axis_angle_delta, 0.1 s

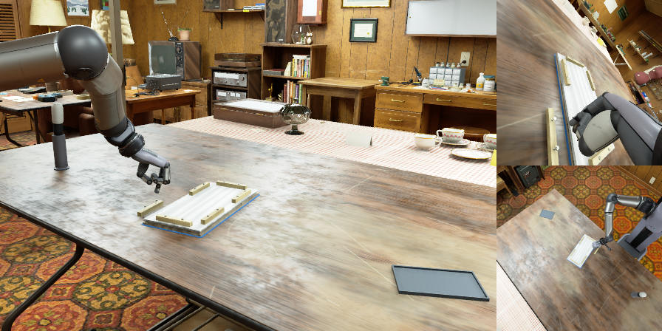R 523 -238 56, 0 0 -100, 79 -61 0, 0, tips 17 37 68, 14 40 105, 5 36 62, -8 33 56. Base. Camera -224 -1089 438, 77 58 -27, 61 -79 1

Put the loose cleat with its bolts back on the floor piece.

position: 0.3 -0.3 0.0; rotation: -0.01 0.02 -1.00 12.0; thumb: 0.0 0.0 0.0; index: 0.0 0.1 0.1; middle: 0.0 0.0 0.0; ring: 0.0 0.0 0.0
base: 0.0 0.0 0.0
